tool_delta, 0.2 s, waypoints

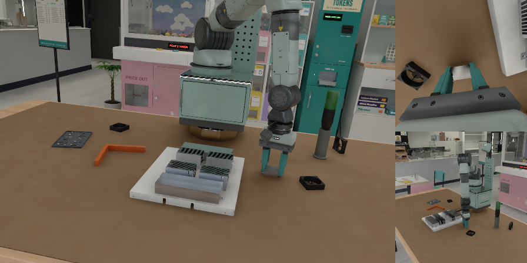R 254 408 870, 0 100 0, -90 0 44, 40. Camera 428, 2 33 94, 100 -7 0

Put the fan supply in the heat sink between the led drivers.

R507506478500500499460
